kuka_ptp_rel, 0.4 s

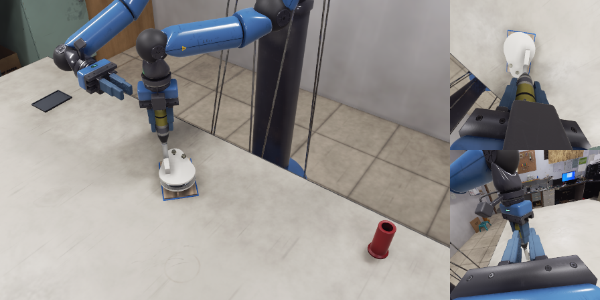R joints 13 24 43 79 -99 65, 526 -93 247, 0 99 -11, 100 0 0, 19. L joints -25 19 74 1 -93 70, 503 12 173, -1 -1 -100, 71 -71 0, 33. Torso joints 845. Base. Camera 1096 659 818, -61 -46 -65, -60 80 0

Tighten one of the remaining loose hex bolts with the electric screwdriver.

R: PTP_REL {A1 0.04, A2 -0.76, A3 1.48, A4 0.09, A5 -0.16, A6 0.56}
L: PTP_REL {A1 0.38, A2 -3.05, A3 9.80, A4 -0.05, A5 -6.62, A6 -0.33}
L: GRIP(0.1)
